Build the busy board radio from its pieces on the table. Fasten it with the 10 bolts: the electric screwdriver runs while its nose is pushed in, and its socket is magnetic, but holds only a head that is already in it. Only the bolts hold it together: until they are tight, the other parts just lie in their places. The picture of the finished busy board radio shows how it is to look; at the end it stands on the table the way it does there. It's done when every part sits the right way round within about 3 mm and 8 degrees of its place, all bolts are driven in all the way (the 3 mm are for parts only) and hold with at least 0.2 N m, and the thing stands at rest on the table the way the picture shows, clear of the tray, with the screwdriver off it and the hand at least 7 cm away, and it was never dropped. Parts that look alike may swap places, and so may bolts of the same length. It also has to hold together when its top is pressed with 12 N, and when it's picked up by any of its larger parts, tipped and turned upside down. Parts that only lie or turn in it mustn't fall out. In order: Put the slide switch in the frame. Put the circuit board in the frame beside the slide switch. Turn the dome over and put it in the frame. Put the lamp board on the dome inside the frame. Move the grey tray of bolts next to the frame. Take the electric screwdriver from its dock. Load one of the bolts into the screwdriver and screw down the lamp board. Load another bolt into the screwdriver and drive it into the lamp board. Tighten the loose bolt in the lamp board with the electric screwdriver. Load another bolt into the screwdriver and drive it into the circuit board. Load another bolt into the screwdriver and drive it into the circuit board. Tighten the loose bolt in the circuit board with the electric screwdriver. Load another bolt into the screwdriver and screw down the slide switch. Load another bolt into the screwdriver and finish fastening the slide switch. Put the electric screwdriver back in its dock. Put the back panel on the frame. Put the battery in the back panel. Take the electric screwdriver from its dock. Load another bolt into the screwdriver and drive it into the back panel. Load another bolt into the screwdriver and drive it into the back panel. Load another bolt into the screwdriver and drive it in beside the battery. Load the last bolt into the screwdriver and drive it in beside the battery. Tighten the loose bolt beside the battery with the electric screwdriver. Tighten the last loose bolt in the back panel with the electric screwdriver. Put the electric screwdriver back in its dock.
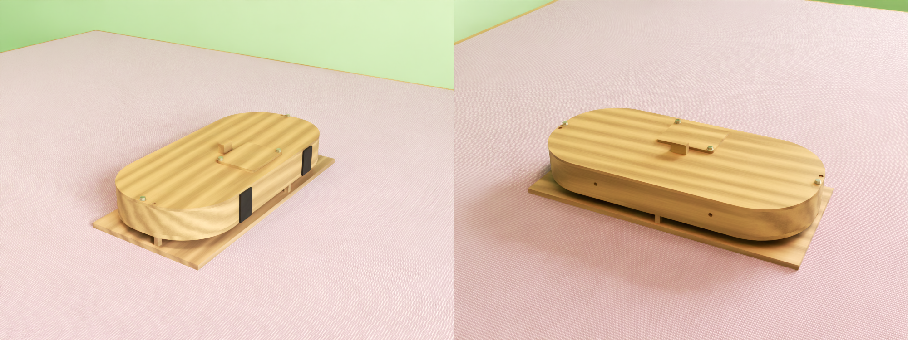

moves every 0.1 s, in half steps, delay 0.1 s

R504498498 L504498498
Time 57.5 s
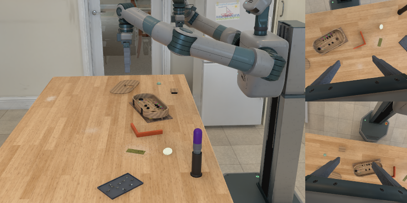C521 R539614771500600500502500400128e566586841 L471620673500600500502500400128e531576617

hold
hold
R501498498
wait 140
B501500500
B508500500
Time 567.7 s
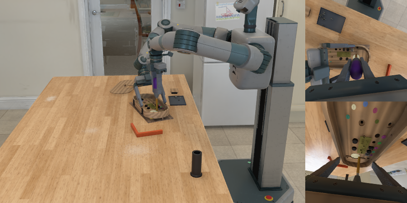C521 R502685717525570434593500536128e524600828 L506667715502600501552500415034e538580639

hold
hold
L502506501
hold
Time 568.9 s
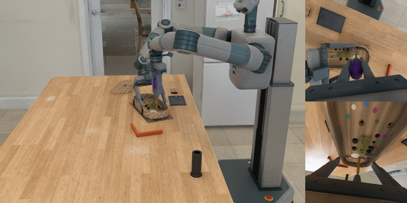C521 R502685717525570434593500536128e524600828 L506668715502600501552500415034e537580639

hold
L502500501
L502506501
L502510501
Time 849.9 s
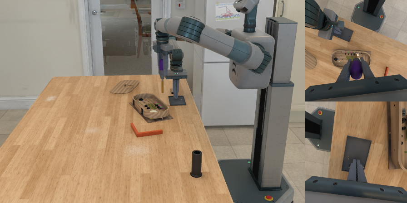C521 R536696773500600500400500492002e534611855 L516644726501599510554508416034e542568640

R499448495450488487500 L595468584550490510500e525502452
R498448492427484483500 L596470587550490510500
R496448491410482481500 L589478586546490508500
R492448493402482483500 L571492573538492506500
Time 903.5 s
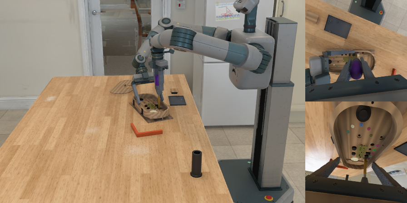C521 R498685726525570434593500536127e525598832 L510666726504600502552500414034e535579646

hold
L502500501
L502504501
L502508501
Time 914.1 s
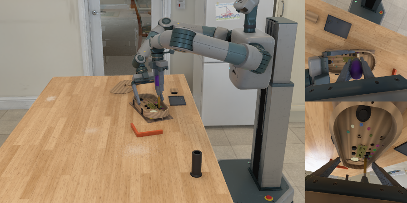C521 R498685726525570434593500536127e525598832 L510667726504600502552500414034e534580646

L502482501
L502470501
R502492501 L502446501
R501484505 L503430499e513466501
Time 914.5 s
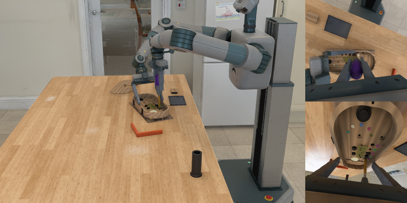C521 R498685726525570434593500536127e525598832 L510665726505600503552500414034e535579646

R500470512 L503414495
R497456517500500500482 L503402490
R492442530 L509404475
R485434542502500501477 L514414460
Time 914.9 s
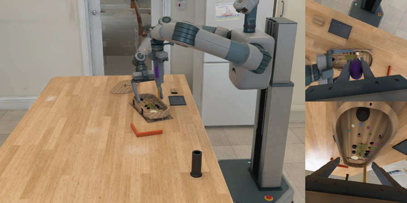C521 R498681727525570434593500536113e526595833 L510653726504600503552500414034e538573645

R478434559504502500500 L520438433e537476443
R470444573510506499500 L522458409
R462464591515510497500 L528476387
R455484603523512497500 L531486373e560514394
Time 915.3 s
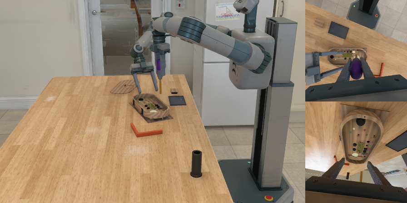C521 R494671736524572435594500535090e530588839 L512642716504600503552500414034e544568637

R451502617527514497500e515488527 L532492367
R451510626529516498497e513500530 L531492366
R451516631532518497507e512514535 L529494365
R451520631533520498505 L532494364
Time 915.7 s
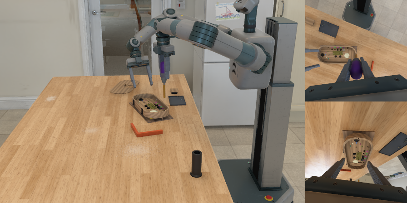C521 R487670754521579443596494527090e533585844 L517640695504600503552501414034e555570618

R449520630532520500500e507518525 L533494362
R448520632532520500500e506518522 L533492362
R447520633531520502500e503526523 L530490363
R447520633531522502506e502524517 L527490364
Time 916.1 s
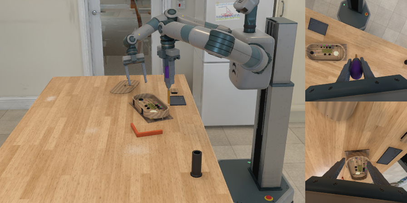C521 R478673775516588456598489515087e535587850 L521640673504600503552501414034e569576602

R446518635531522502500 L525492363
R446516635530522503500e498524508 L525494363498500499500e581540443
R447516633530522503500 L527496364
R448518632529522505500 L531496366
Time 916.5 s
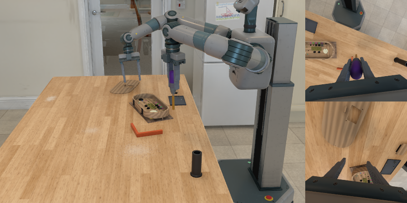C521 R469676797511595469599488500083e536589853 L525639650504600503552501414034e584583590

R450518633531522506500e495526501 L529496365
R451516631530522508497 L528494362
R453514623528520507507 L529494365
R458514610524518507500 L529492365
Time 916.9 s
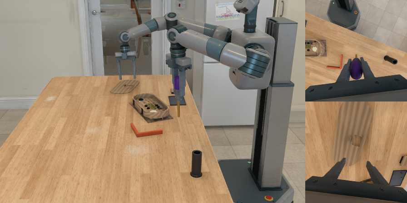C521 R460679819506599484599492486082e536593854 L530639627505600504552501414034e597591582

R468512585519514506500e490524490 L530492363
R479508562514510503500 L530492363e550528485
R489506535508506502500e493524496 L530490363
L529488365
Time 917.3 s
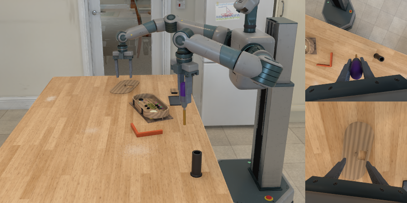C521 R454681834502600495597497477080e535596853 L534638605505600504552501414034e608598578

L530490367498500499500
L531492368
L529498376
L526506386
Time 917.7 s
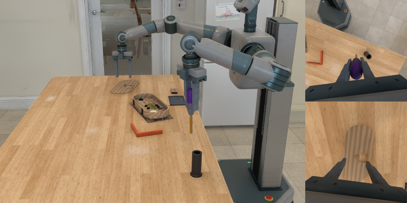C521 R453682836502600497597497475080e535598854 L539637583505600504552501414034e615602576

L521520411
L515532433
L508550461
L504562481
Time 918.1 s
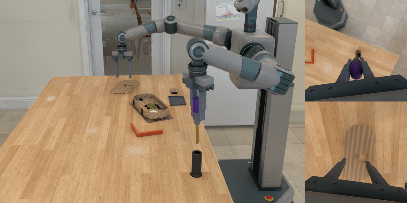C521 R453682836502600497597498476080e535598854 L542641567505600504552501414034e618605575

L501574494
L500578500
L501580503
L502578501
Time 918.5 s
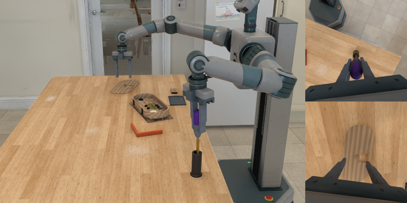C521 R453682836502600497597497476080e535598854 L542652564506600503552500414034e620608575

L502568501
L501552503
L501534503
L501520503
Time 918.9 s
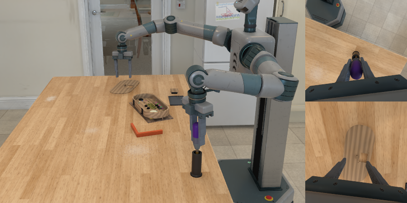C521 R453682836502600497597498476080e535598854 L542665564506600503552500414034e622611574

L503510502
hold
hold
hold
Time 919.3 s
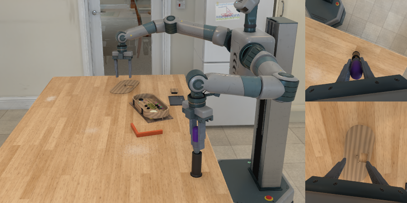C521 R453682836502600497597497476080e535598854 L542668564505600503552500414034e623612574

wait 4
L501496503
L501500503
L501502503
L502504501
L502506501
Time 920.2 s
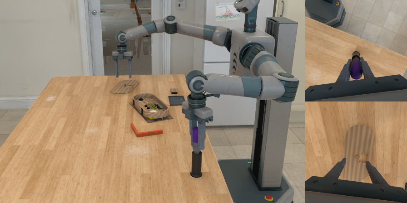C521 R453682836502600497597497476080e535598854 L542669564506600503552500414034e623612574

L502506501
L502494501
hold
hold
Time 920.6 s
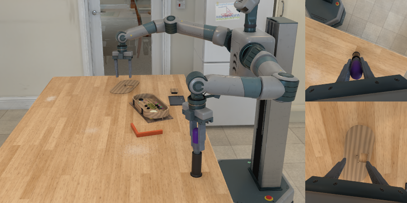C521 R453682836502600497597498476080e535598854 L542670564506600503552500414034e623612574

hold
hold
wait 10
L499496502
L497498501
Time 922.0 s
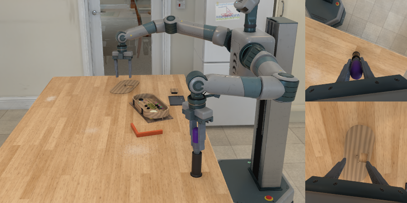C521 R453682836502600497597497476080e535598854 L542669564506600503552500414034e623612574

L498498499
L499498497
L502498497
hold
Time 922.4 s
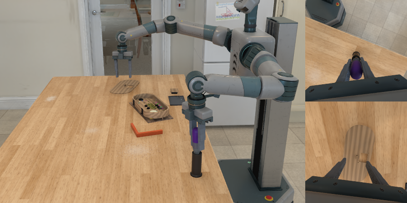C521 R454682836502600497597498476080e535598854 L542669564506600504552500414034e622612574

L505498499
hold
L508498502
hold
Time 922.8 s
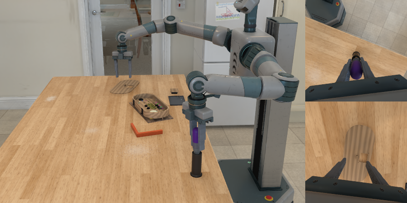C521 R453682836502600497597497476080e535598854 L542669564505600504552500414034e623612574

L504498505
L501498505
L498498508
L494496506
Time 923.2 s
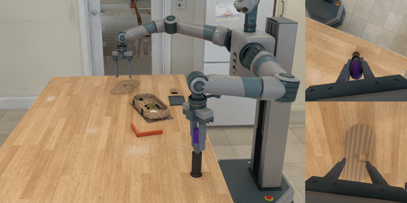C521 R453682836502600497597498476080e535598854 L543670564505600503552500414034e624612574

L494494503
L496494500
L495494497
L496496495
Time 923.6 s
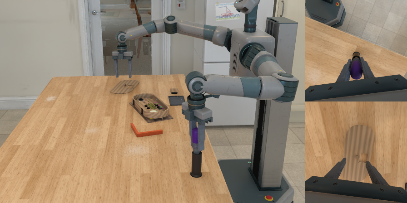C521 R453682836502600497597498476080e535598854 L542670564506600504552500414034e622612574

L497496494
L499496490
L501496489
L505496491
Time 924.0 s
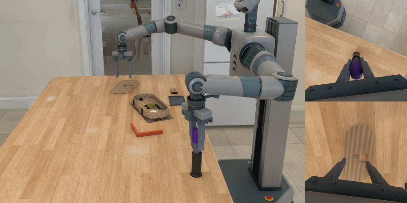C521 R454682836502600497597497476080e535598854 L542670564507600504552500414034e622612574

L507496495
L507496499
L509496500
L505498503
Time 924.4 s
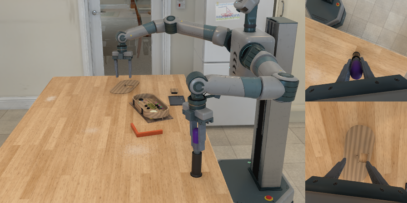C521 R453682836502600497597497476080e535598854 L543670564506600504551501414034e623612574

L503498506
L501498507
L498496508
L494494506
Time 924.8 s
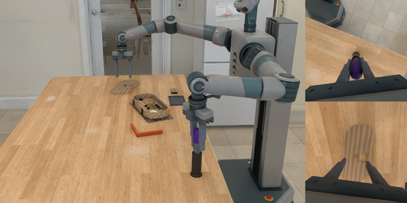C521 R453682836502600497597498476080e535598854 L543670564505600503552500414034e624612574

L493494505
L496494500
L500494496
L503494495
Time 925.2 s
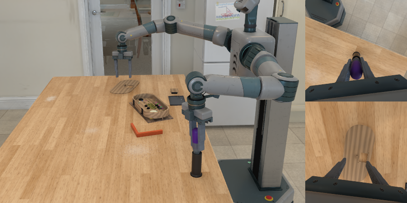C521 R453682836502600497597498476080e535598854 L542670564506600503552499414034e623612574

hold
hold
hold
hold
hold
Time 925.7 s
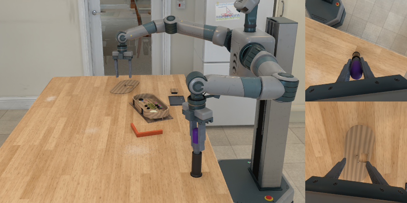C521 R453682836502600497597497476080e535598854 L542670564506600504552500414034e623612574

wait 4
L500498500
L500500500
L500502500
L502496501500500500500
hold
hold
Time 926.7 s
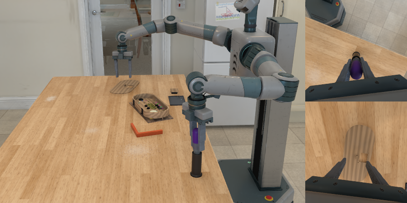C521 R454682836502600497597498476080e535598854 L542670564506600504552500414034e623612574

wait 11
L500494500
L498496499497498501500
L497498501
L497498498
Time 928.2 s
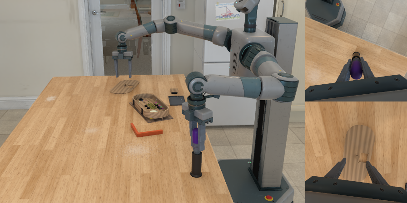C521 R453682836502600497597498476080e535598854 L542670564506600504552500414034e623612574

L498498496498500503500
L499498495
L501498494
hold
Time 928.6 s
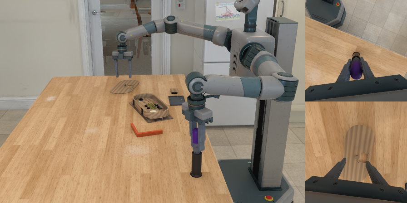C521 R454682836502600497597498476080e535598854 L542670564506600504552500415034e622612574

L504498498
L505498499
L504498500
L505498503
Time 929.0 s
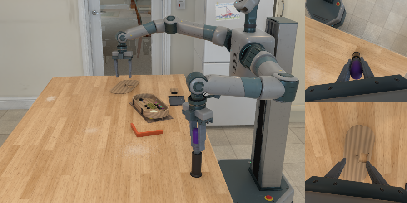C521 R453682836502600497597497476080e535598854 L542670564505600504552501415034e623612574

L504498505
L501498505498500499500
L499496506
L494496506
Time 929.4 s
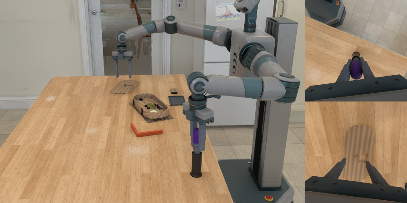C521 R453682836502600497597498476080e535598854 L543670564505600503552500415034e624612574

L493494505
L493496501
L491496495
L493496492
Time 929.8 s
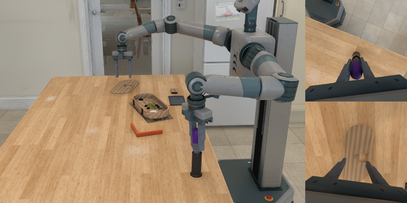C521 R453682836502600497597498476080e535598854 L542670564507600503552499415034e622612574

L494496490
L499496490
L503498490
L509498492
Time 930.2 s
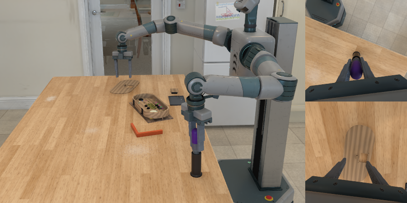C521 R453682836502600497597497476080e535598854 L542670564507600504552500414034e622612574

L509498496
L509498500
L510498503
L508496507
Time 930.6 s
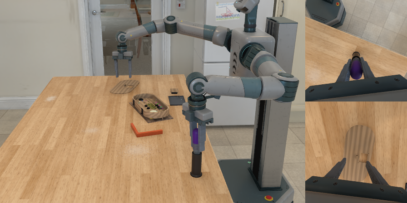C521 R453682836502600497597497475080e535598854 L542670564506600504552501414034e623612574

L505496507
L501496510
L496496511
L491496508
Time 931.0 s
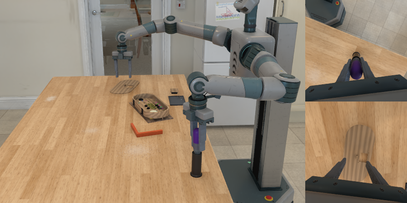C521 R453682836502600497597498476080e535597854 L543670564505600503552500415034e624613574

L488496505
L493496501
L498496496
L500496496
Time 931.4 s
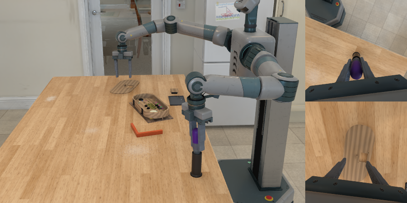C521 R454682836502600497597498476080e535598854 L542670565507600503552499415034e622612574

L500496496
hold
hold
hold
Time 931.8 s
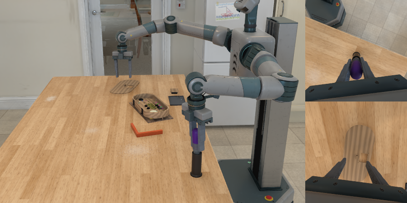C521 R454682836502600497597497475080e535598854 L542670564507600504552500414034e622612574

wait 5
L498500499
L498502499
L499506497
L500496500499500502500
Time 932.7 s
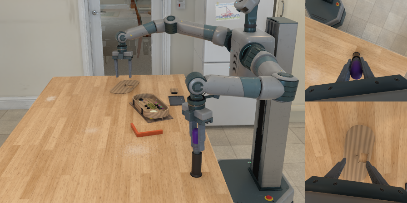C521 R454682836502600497597498476080e535598854 L542670564506600503552500415034e622612574

hold
hold
hold
hold
hold
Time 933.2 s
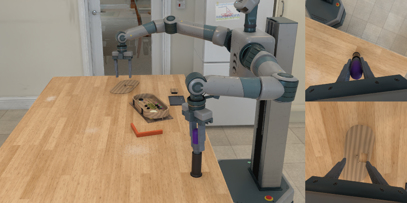C521 R453682836502600497597497476080e535598854 L542671564507600504552500414034e623612574

hold
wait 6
L498496499499500502526
hold
hold
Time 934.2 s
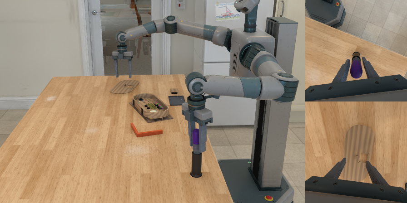C521 R453682836502600497597498476080e535598854 L542670564506600504552500414060e623612574

hold
L502498501
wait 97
L502492501
L502482501
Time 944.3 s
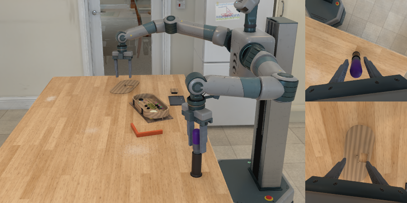C521 R453682836502600497597497476080e535598854 L542671564506600503552500414060e622612574

L503466502
L504448500
L506432501499500502505
L503416502
